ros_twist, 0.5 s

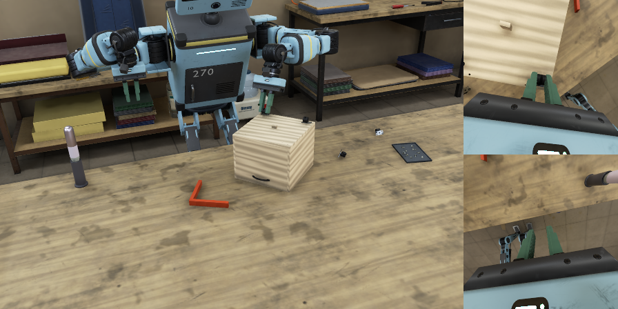R 452 -387 1042, 0 0 -100, 1 -100 0, 24. L 550 76 958, 27 -30 -92, -73 -68 0, 16. Base. Camera 2041 -462 1622, -85 23 -47, 28 96 -5

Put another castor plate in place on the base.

right_twist: {linear: {x: 0.000, y: 0.000, z: 0.000}, angular: {x: 0.00, y: 0.00, z: 0.00}}
right_gripper: {position: 0.024}
left_twist: {linear: {x: 0.003, y: 0.000, z: -0.007}, angular: {x: 0.00, y: 0.00, z: 0.00}}
left_gripper: {position: 0.000}
cmd_vel: {linear: {x: 0.000, y: 0.000}, angular: {z: 0.000}}
